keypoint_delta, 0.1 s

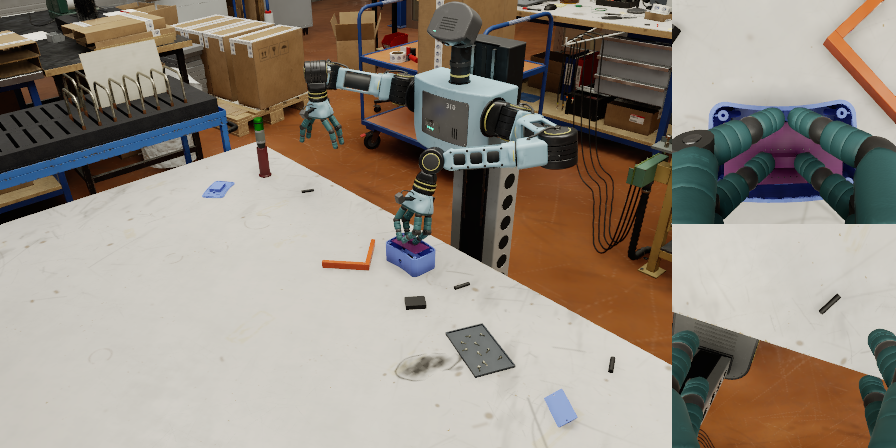R -90 717 1752, 0 100 0, -84 0 54, 112, tips 19 -64 131, 19 64 131, -19 64 131, -19 -64 131. L 143 842 1332, -32 92 -21, -58 -1 81, 1, tips 19 10 129, 19 -8 128, -19 -14 130, -19 15 130. Base. Camera 929, -3 51 86, 100 6 0

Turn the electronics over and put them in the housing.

R500500500t500499500m500500500 L500503499502499497497499505t500500500i500499500m500507498r500492497 B500500500
